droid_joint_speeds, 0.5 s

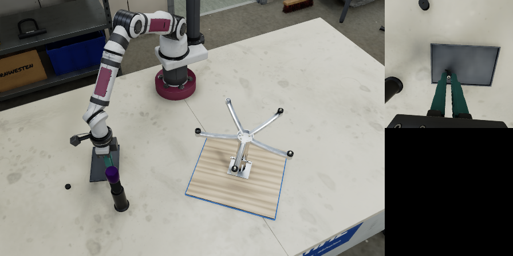R joints 52 53 83 -13 51 -134, 294 -371 24, 1 0 -100, -93 37 -1, 9. Camera 1041 -421 1014, -59 28 -75, 43 90 0

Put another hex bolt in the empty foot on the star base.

[0.00, 0.01, -0.02, 0.00, 0.01, -0.01, 0.88]
